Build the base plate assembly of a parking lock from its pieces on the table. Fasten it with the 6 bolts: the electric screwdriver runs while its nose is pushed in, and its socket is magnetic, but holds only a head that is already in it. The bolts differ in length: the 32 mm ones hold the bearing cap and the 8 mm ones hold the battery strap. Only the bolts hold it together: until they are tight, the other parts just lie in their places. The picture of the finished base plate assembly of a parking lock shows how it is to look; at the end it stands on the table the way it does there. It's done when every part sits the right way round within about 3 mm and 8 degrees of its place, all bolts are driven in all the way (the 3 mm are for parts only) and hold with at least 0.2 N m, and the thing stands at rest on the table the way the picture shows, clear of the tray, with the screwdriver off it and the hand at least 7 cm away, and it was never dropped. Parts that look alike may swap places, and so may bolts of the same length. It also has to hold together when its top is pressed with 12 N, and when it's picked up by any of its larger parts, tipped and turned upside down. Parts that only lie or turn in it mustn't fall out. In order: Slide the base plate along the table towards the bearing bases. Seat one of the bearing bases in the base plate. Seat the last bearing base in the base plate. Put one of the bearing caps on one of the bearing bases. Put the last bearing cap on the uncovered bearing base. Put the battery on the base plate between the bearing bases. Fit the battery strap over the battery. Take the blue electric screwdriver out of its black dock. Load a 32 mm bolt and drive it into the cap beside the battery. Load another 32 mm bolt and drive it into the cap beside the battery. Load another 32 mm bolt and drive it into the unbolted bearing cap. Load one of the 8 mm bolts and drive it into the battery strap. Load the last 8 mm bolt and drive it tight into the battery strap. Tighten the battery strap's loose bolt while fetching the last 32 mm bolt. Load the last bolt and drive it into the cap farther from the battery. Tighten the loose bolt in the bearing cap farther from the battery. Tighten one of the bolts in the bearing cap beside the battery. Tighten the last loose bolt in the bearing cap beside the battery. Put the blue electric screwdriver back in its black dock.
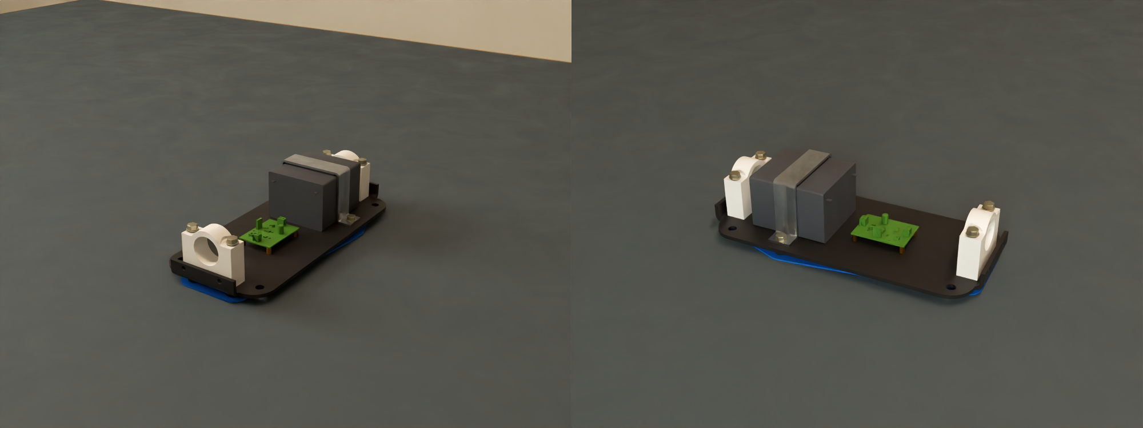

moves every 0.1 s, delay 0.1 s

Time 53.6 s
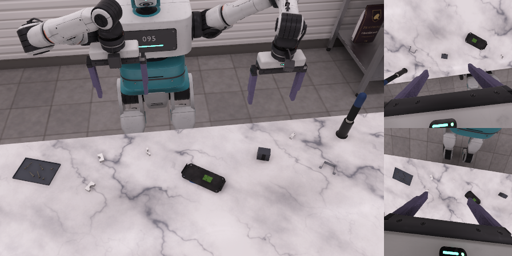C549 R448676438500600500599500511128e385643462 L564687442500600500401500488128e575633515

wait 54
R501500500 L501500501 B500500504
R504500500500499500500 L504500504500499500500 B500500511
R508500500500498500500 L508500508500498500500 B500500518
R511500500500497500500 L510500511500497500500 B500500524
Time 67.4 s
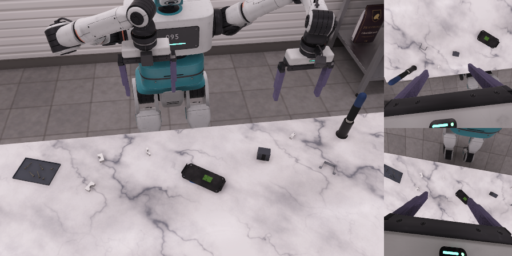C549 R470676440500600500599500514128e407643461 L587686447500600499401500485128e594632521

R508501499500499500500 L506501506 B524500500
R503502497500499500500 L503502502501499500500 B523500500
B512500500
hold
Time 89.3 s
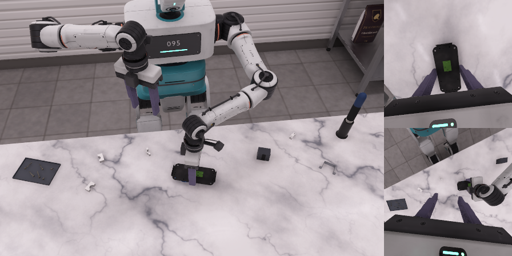C549 R461691433506600502578497438048e388641461 L499762421501600500498500400072e558692464

R474534504506552498500 L482506505500481501500
R474534505507553498500 L491506502499490501500
R474532504508553499500 L496503501
R474532503508552500500e473512514 L499501501500499500500
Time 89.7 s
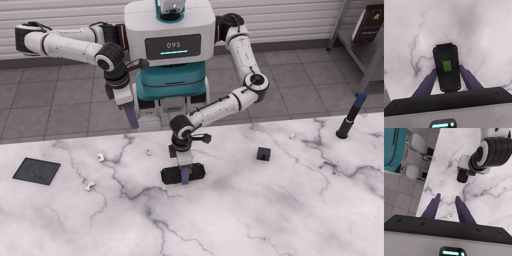C549 R451705435511599504520502402048e377647466 L492765422500600499523499403072e555693464

R473533503509551500500
R473533504510551500500 L500501500
R474533504511552500500e477516516
R476533503511552501500
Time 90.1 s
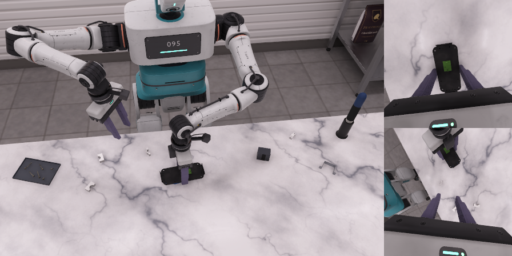C549 R438721436518598508437517425048e363655474 L492765423500600499524499403072e555692464

R476533503512551502500
R475534503513551502500e482526516
R474532503513551502500
R474531504514551502500e483527519
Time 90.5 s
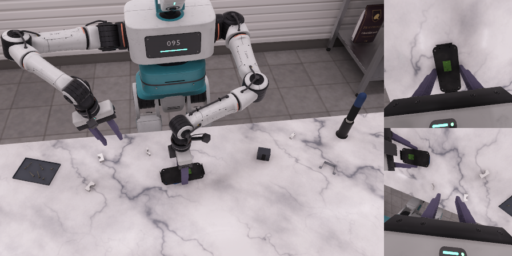C549 R427736438523597511403524496048e355665482 L492765423500600499524499403072e555692464

R474532503515550503500
R474533503515549504500
R476531502514546504500e491519515
R478528502513540503500
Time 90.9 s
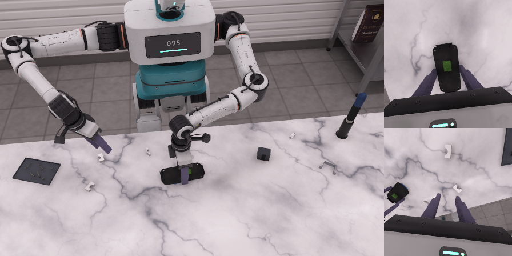C549 R416750439528595513428512568048e350675489 L492765423500600499524499403072e555692464

R484520501510529502500
R491511500506517501500
R496505500503507501500
hold
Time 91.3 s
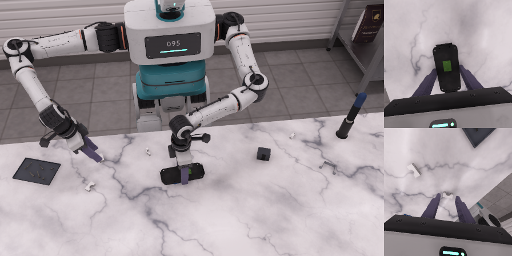C549 R410758440531594514458501591048e348677491 L492765423500600499524499403072e555692464

hold
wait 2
L500501500500500500516
hold
hold
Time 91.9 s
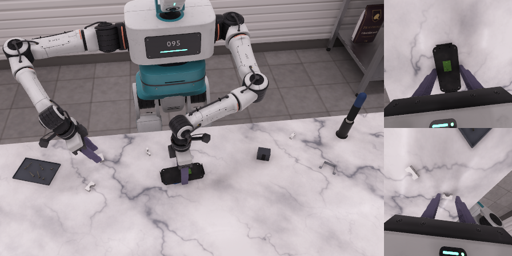C549 R410758440531594514459500591048e349677491 L492765423500600499524499403072e555692464

hold
L500501500
hold
hold
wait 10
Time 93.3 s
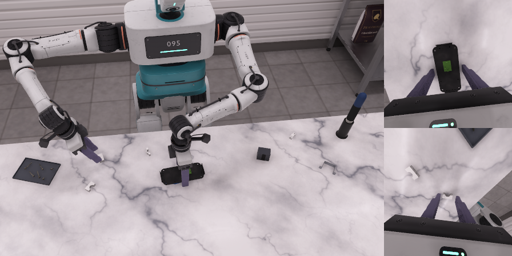C549 R410758440531594514459500591048e349677491 L492765423500600499524499403088e555692464

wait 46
R500502500
R500504500
R500507499500501500500
R500509498
R500510499
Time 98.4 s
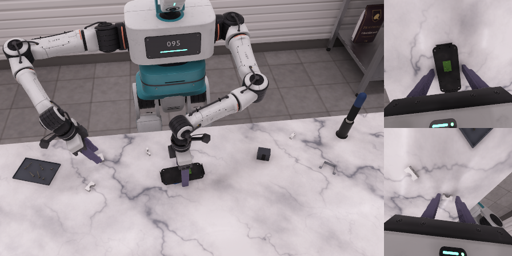C549 R410760439531594514459500591048e349677490 L492765423500600499524499403088e555692464

R500508500
R500505500
hold
hold
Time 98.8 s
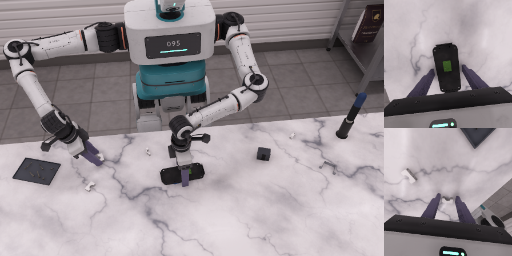C549 R410763439531594514459500591048e349678490 L492765423500600499524499403088e555692464

R500500500
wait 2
R500500500500501500460
R500500500500501500460
R500500500500500500460
hold
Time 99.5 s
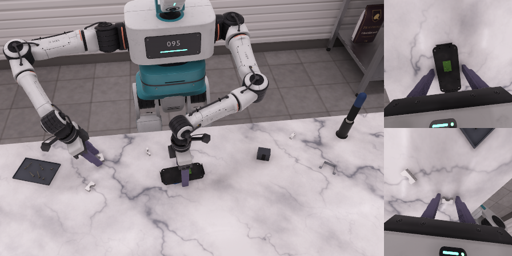C549 R409763439531594514460500592048e349678490 L492765423500600499524499403088e555692464

R500500500500500500466
hold
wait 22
R500497500 L500497500
R500492500 L501493501500500500460
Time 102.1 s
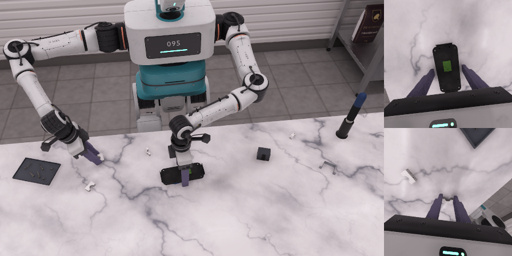C549 R409763439531594514460500592034e349678490 L492765423500600500524499403088e555692464

R502484500499498499500 L504487502
R506477499498495498500 L510482504500502500500
R516477498496487494500 L520480508500505500500
R529481496493478489500 L530481513500508500500
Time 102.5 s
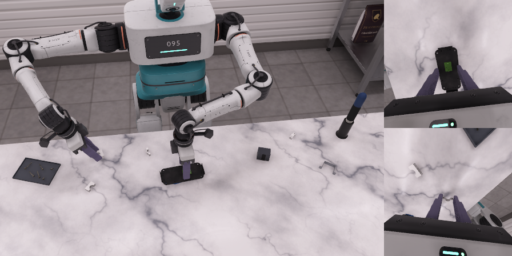C549 R413754439534593513451505587034e349677491 L496757425500600499520499402048e561689465

R542488495489469485500 L539484516501510499500
R551494494485464482500 L544487517501511500500
R554497494481462480500e513498477 L545490519501511500500
R555498494478462478500 L545493520501511500500e541494524
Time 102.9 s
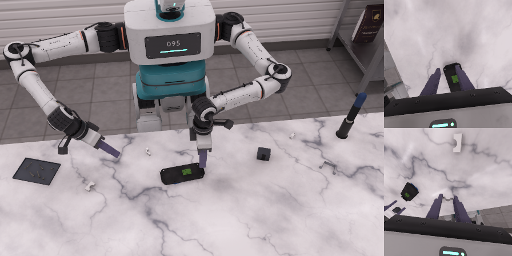C549 R434751436549586516420537547034e354676481 L515752432500600499504499400048e579687472

R553496493477464478500 L546495519501511499500
R552496493475465478500 L547496518501511499500
R552497494473466478500 L547499519501512500500
R552496494471468477500 L546500520501512500500
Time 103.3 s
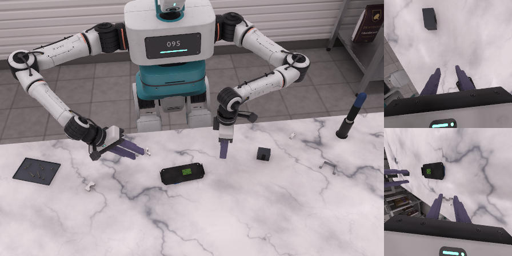C549 R457749434566573519429568483034e361679470 L535750441500600499486499401048e596685486

R552497493469470477500 L547501521501511499500
R552498493468472477500 L547500520501511499500
R554498493467474477500 L547499520501511500500e525494542
R554497492465475477500 L547499520500511500500
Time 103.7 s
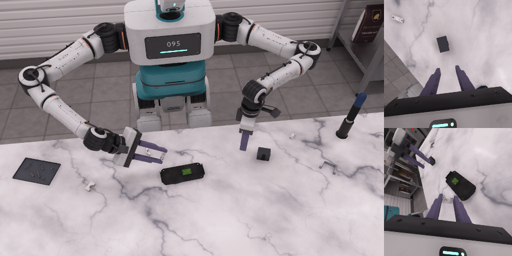C549 R480748431580557520474563427034e370690462 L556750450500600499469499405048e609684504

R553497492464478477500 L548500519500512499500
R551497491464480477500 L548502519501512499500
R544501492468484480500 L546503519501511500500
R535508495474489484500 L545504519500511500500
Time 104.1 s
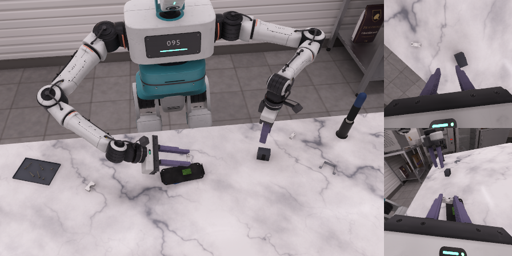C549 R500747428588541522512524404034e380701457 L575750457500600499455499411048e615683518

R522514497483494490500 L546506519500511499500
R511518498491498495500 L546508519501511499500
R504515499 L543510516501511500500
R501511500 L537511514500510500500
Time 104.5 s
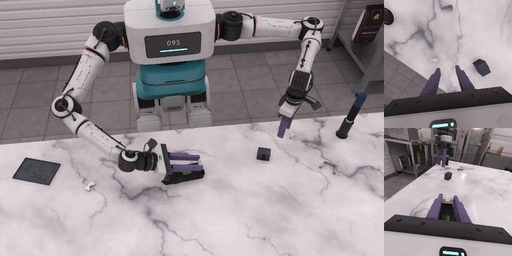C549 R509753427592534521522500402034e389713457 L595753466500600500440500420048e617682536

R500505499500500500500 L527512510500507499500
L517513506500504499500
R499500500 L508511502
L502507501
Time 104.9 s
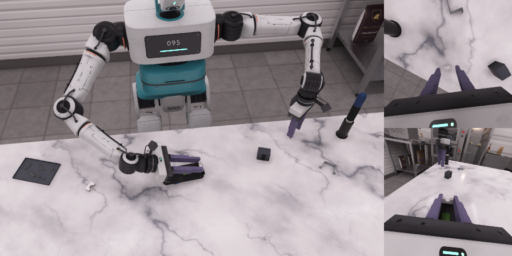C549 R509755426592534521522500402034e390715458 L605759469500600500433500426048e617681543

hold
hold
L500500500
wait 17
R500501500
R500503500
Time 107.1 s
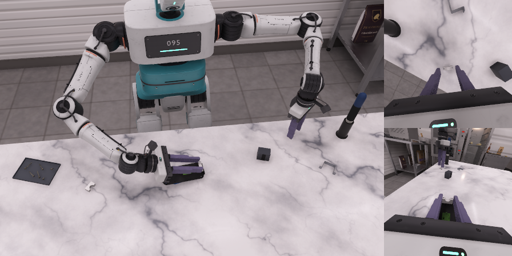C549 R509755427592534521522500402034e390715458 L606760470500600499433500426048e617681543

R500505500
R500506500
R501506499
R501505499
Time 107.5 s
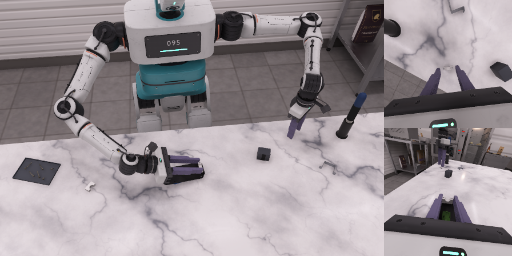C549 R509757426592534521522500402034e391716458 L606760470500600499433500426048e617681543

R500504500
hold
R500502500
hold
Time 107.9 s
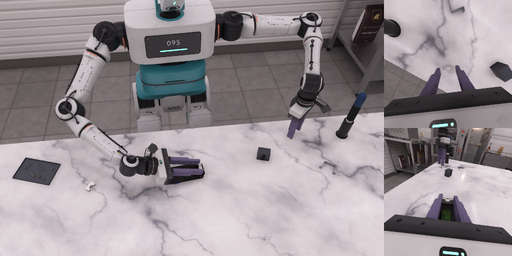C549 R509758426592534521522500402034e391716458 L606760470500600499433500426048e617681543

hold
hold
hold
R500502500500500501514
R500502500500500501510
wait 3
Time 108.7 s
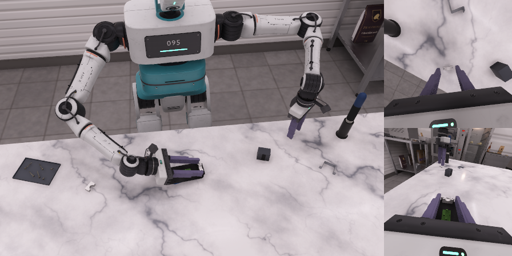C549 R509759426592534521522500402048e391716458 L606760470500600499433500426048e617681543

hold
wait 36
R500499500
R500496500
R499491500
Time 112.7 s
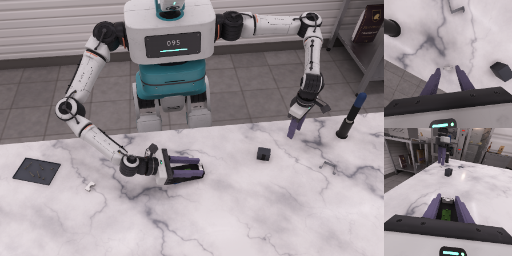C549 R509758426592534521522500402044e391716458 L606760470500600499433500426048e617681543

R497483499500500501500
R493478498501500503504
R482480497502501508500
R472487495504502514500
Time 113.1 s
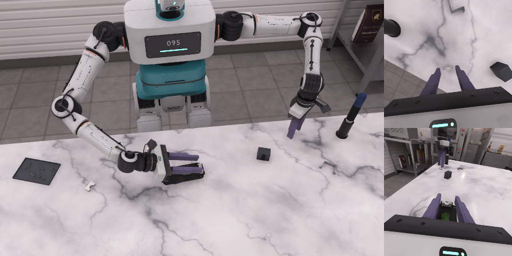C549 R506751426590538521522502402045e386709457 L606760470500600499433500426048e617681543

R462493492506502519500
R456499491507503522500e487460495
R452502491507504524500
R450503491506505525500
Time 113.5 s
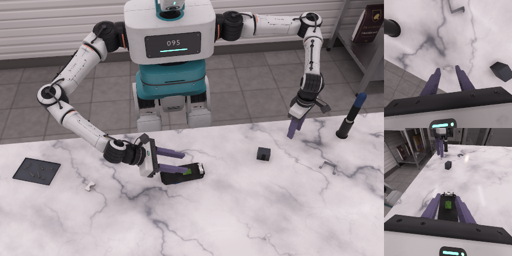C549 R492748423579557521516514402048e381696455 L606760470500600499433500426048e617681543

R448503489506505525500
R448503489505506525500
R449504490504507525500
R449504491504507525500
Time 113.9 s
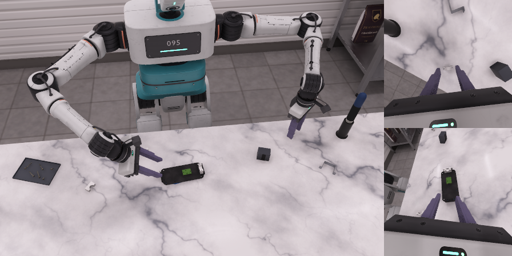C549 R469749418555581521499525403048e378683455 L606760470500600499433500426048e617681543

R449504490503507525500e506478497
R450504489502507525500
R450503490501508525500
R449503491500508525500
